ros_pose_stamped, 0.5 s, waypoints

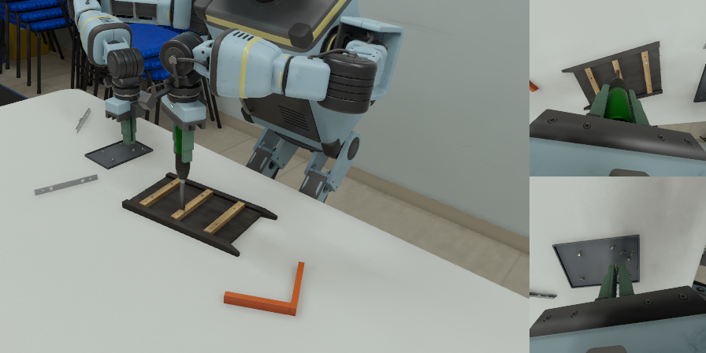R 391 -224 793, 0 0 -100, -99 -11 0, 6. L 512 102 924, 0 0 -100, -34 -94 0, 31. Base. Camera 1222 830 1461, -70 -51 -50, -62 78 8
right_pose: {position: {x: 0.3906, y: -0.2239, z: 0.7933}, orientation: {x: 0.746, y: -0.666, z: 0.000, w: 0.000}}
right_gripper: {position: 0.0061}
left_pose: {position: {x: 0.5121, y: 0.1018, z: 0.9244}, orientation: {x: 0.985, y: -0.172, z: 0.001, w: 0.000}}
left_gripper: {position: 0.0308}
base: {forward: 0.0000, left: 0.0000, turn_left: 0.000}

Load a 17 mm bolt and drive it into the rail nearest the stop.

right_pose: {position: {x: 0.3911, y: -0.2240, z: 0.7928}, orientation: {x: 0.746, y: -0.666, z: 0.000, w: 0.001}}
right_gripper: {position: 0.0005}
left_pose: {position: {x: 0.5121, y: 0.1026, z: 0.9182}, orientation: {x: 0.985, y: -0.170, z: 0.000, w: 0.002}}
left_gripper: {position: 0.0000}
